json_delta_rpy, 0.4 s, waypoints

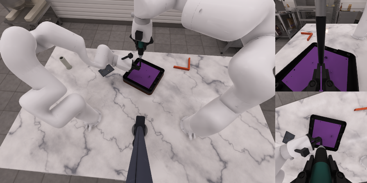R 428 28 313, 0 1 -100, -26 -97 -1, 34. L 427 54 115, 0 -92 -39, -100 0 0, 3. Camera -98 5 787, 44 4 -90, 8 -100 0

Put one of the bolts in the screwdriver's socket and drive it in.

{"right": {"position": {"x": 1.5, "y": 0.6, "z": -0.1}, "rotation": {"roll": 0.1, "pitch": -0.3, "yaw": 16.2}, "grip": 0.00}, "left": {"position": {"x": -0.4, "y": -0.2, "z": 0.2}, "rotation": {"roll": 0.1, "pitch": 0.1, "yaw": 0.0}, "grip": 0.00}}
